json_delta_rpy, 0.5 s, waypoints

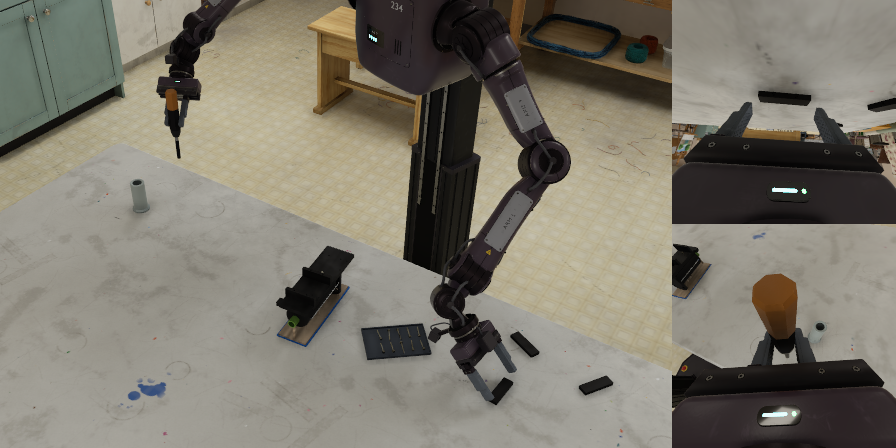R 465 -471 239, 54 54 -64, 71 -71 0, 28. L 300 591 31, -16 69 -71, -97 -23 0, 90. Base. Camera 1302 1258 1332, -50 -62 -61, -78 62 1

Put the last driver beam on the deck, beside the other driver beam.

{"right": {"position": {"x": 0.1, "y": 0.1, "z": 0.8}, "rotation": {"roll": 0.0, "pitch": -0.1, "yaw": 0.0}, "grip": 0.00}, "left": {"position": {"x": 0.3, "y": 0.8, "z": -13.7}}}
